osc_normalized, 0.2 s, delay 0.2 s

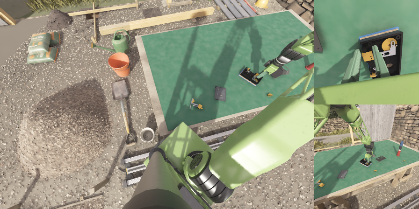R 912 45 21, 0 -2 -100, -100 -2 0, 29. Base. Camera -21 235 713, 25 26 -93, 72 -69 0

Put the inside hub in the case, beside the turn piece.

[0.002, 0.003, 0.112, 0.000, 0.000, 0.000, 0.44, 0.000, 0.000, 0.000]
